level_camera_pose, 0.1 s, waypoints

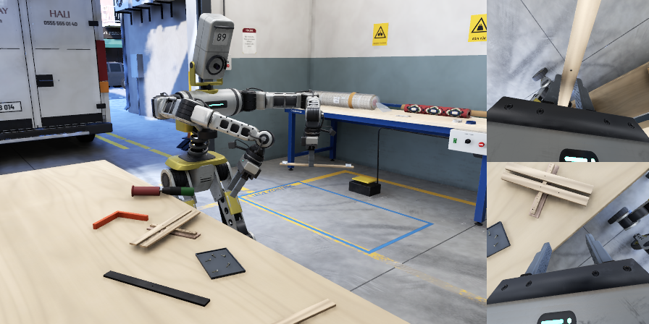R -41 429 1328, -54 84 -8, -15 0 99, 66. L 288 425 1682, 0 100 0, -19 0 -98, 26. Base. Camera 1306, 0 24 97, 100 1 0
R490607582446584492485500599066 L572606671500600500481500402026 B500500500

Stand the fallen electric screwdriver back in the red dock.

R490607582447584492485500599067 L572606671500600499481499402016 B416500501
